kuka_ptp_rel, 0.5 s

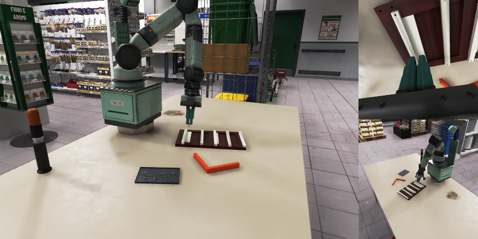R joints -42 48 -29 136 48 7 50, 312 -4 86, 3 -28 -96, 98 22 -3, 6. Camera 700 -980 450, -39 86 -32, 91 41 0

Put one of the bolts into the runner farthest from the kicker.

PTP_REL {A1 -32.11, A2 17.89, A3 -13.32, A4 -7.15, A5 -3.56, A6 18.61, A7 33.58}
GRIP(0.3)
